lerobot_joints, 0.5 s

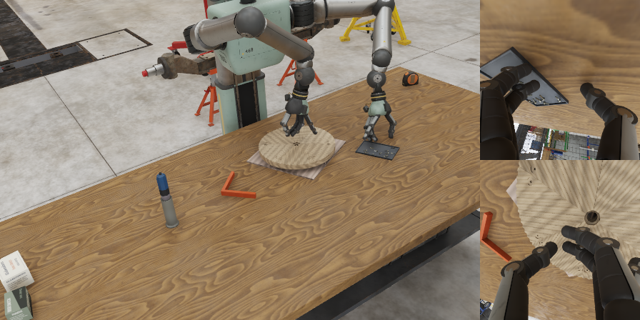R joints 113 -7 -123 110 -67 17 110, 390 -33 876, -1 -31 -95, 1 95 -31, 6, tips 0 -13 145, 23 11 147, 0 11 146, -23 101 131. L joints 90 71 -123 115 -34 -21 29, 508 331 786, 41 -15 -90, 9 99 -12, 56, tips 0 38 145, 23 -46 147, 0 -36 146, -23 -102 129. Torso joints 712. Base. Camera 1795 -853 1801, -78 33 -53, 45 89 -11
{"right_j1.pos": 113.1, "right_j2.pos": -7.0, "right_j3.pos": -122.9, "right_j4.pos": 109.5, "right_j5.pos": -66.7, "right_j6.pos": 17.4, "right_j7.pos": 109.5, "right_grip.pos": 5, "right_thumb_x.pos": 0.0, "right_thumb_y.pos": -12.6, "right_thumb_z.pos": 144.7, "right_index_x.pos": 23.0, "right_index_y.pos": 11.1, "right_index_z.pos": 146.7, "right_middle_x.pos": 0.0, "right_middle_y.pos": 10.9, "right_middle_z.pos": 146.4, "right_ring_x.pos": -23.0, "right_ring_y.pos": 101.0, "right_ring_z.pos": 130.7, "left_j1.pos": 90.0, "left_j2.pos": 71.1, "left_j3.pos": -122.6, "left_j4.pos": 114.6, "left_j5.pos": -33.8, "left_j6.pos": -20.5, "left_j7.pos": 29.0, "left_grip.pos": 45, "left_thumb_x.pos": 0.0, "left_thumb_y.pos": 38.1, "left_thumb_z.pos": 145.4, "left_index_x.pos": 23.0, "left_index_y.pos": -46.0, "left_index_z.pos": 147.3, "left_middle_x.pos": 0.0, "left_middle_y.pos": -35.8, "left_middle_z.pos": 146.3, "left_ring_x.pos": -23.0, "left_ring_y.pos": -102.5, "left_ring_z.pos": 129.2, "t1.pos": 711.7, "forward.pos": 0.0, "left.pos": 0.0, "turn_left.pos": 0.0}

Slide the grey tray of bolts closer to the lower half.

{"right_j1.pos": 113.1, "right_j2.pos": -7.1, "right_j3.pos": -122.9, "right_j4.pos": 109.4, "right_j5.pos": -66.8, "right_j6.pos": 17.5, "right_j7.pos": 109.5, "right_grip.pos": 4, "right_thumb_x.pos": 0.0, "right_thumb_y.pos": -12.3, "right_thumb_z.pos": 144.8, "right_index_x.pos": 23.0, "right_index_y.pos": 10.8, "right_index_z.pos": 146.2, "right_middle_x.pos": 0.0, "right_middle_y.pos": 11.0, "right_middle_z.pos": 146.4, "right_ring_x.pos": -23.0, "right_ring_y.pos": 103.6, "right_ring_z.pos": 128.2, "left_j1.pos": 90.3, "left_j2.pos": 75.5, "left_j3.pos": -123.1, "left_j4.pos": 117.3, "left_j5.pos": -36.6, "left_j6.pos": -20.4, "left_j7.pos": 26.3, "left_grip.pos": 45, "left_thumb_x.pos": 0.0, "left_thumb_y.pos": 38.5, "left_thumb_z.pos": 145.0, "left_index_x.pos": 23.0, "left_index_y.pos": -17.8, "left_index_z.pos": 142.0, "left_middle_x.pos": 0.0, "left_middle_y.pos": -36.2, "left_middle_z.pos": 146.4, "left_ring_x.pos": -23.0, "left_ring_y.pos": -102.6, "left_ring_z.pos": 129.0, "t1.pos": 711.5, "forward.pos": 0.0, "left.pos": 0.0, "turn_left.pos": 0.0}
